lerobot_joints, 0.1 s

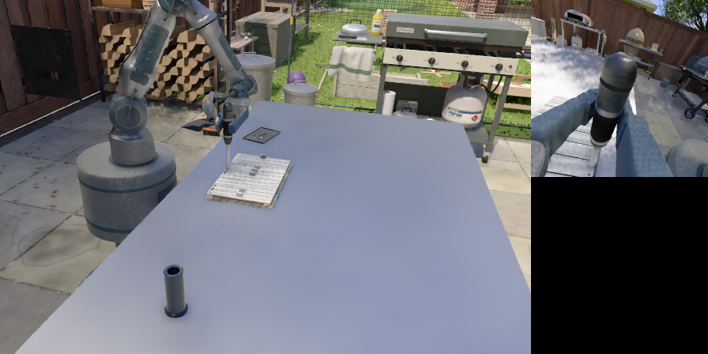R joints -29 19 130 -57 91 -26, 377 -42 174, 0 -96 -27, -100 0 0, 26. Torso joints 6. Base. Camera 831 -1269 668, -21 87 -45, 97 26 4
{"j1.pos": -29.5, "j2.pos": 19.1, "j3.pos": 130.0, "j4.pos": -57.1, "j5.pos": 90.7, "j6.pos": -26.3, "grip.pos": 29, "t1.pos": 6.2, "forward.pos": 0.0, "left.pos": 0.0, "turn_left.pos": 0.0}

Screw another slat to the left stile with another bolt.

{"j1.pos": -29.4, "j2.pos": 19.5, "j3.pos": 130.2, "j4.pos": -57.1, "j5.pos": 90.2, "j6.pos": -25.8, "grip.pos": 0, "t1.pos": 6.2, "forward.pos": 0.0, "left.pos": 0.0, "turn_left.pos": 0.0}
